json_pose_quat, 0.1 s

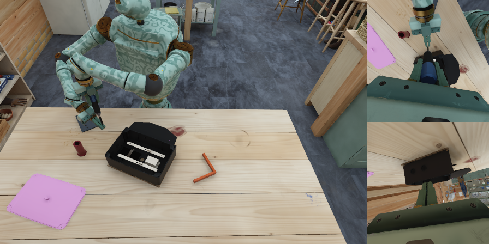R 476 -14 133, 7 85 -53, -100 8 0, 2. L 482 0 334, -3 -1 -100, -91 42 2, 27. Base. Camera 966 694 1083, -59 -28 -76, -47 88 4
{"right": {"position": [0.476, -0.014, 0.133], "rotation": [0.359, -0.591, 0.643, 0.329], "gripper": 0.002}, "left": {"position": [0.482, 0.000, 0.334], "rotation": [0.014, 0.540, -0.841, -0.003], "gripper": 0.027}, "base": [0.000, 0.000, 0.000]}

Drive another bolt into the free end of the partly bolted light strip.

{"right": {"position": [0.476, -0.013, 0.133], "gripper": 0.003}, "left": {"position": [0.482, 0.000, 0.320], "rotation": [0.014, 0.539, -0.842, -0.004], "gripper": 0.000}}
